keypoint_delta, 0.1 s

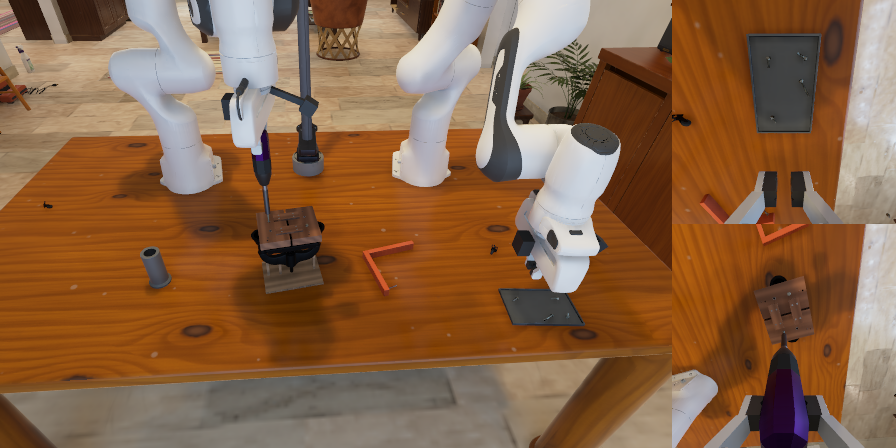R -135 334 652, 1 100 -1, -3 -1 -100, 32. L 395 548 548, 0 100 0, -1 0 -100, 11. Camera 669, 1 63 78, 100 -1 0

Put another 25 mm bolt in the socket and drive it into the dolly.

R500499500500500491500500508 L523520494507499498497500498
